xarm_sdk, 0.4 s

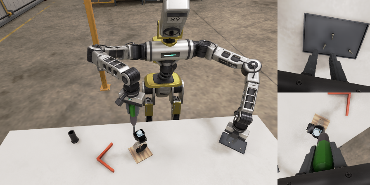R 480 -244 354, 1 -1 -100, -42 -91 0, 31. L 480 341 47, 0 -1 -100, 68 73 -1, 26. Base. Camera 1019 -227 944, -76 2 -65, 5 100 -3
right.set_servo_cartesian([479.7, -243.6, 353.8, 179.7, -0.5, -25.0])
right.set_gripper_position(236)
left.set_servo_cartesian([479.7, 340.5, 47.3, -179.7, 0.4, 137.1])
left.set_gripper_position(199)
base.move(0.0, 0.0, 0.0)

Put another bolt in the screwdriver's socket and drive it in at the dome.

right.set_servo_cartesian([479.7, -243.6, 349.8, 179.8, -0.6, -25.0])
right.set_gripper_position(7)
left.set_servo_cartesian([479.9, 340.4, 47.1, -179.7, 0.4, 137.1])
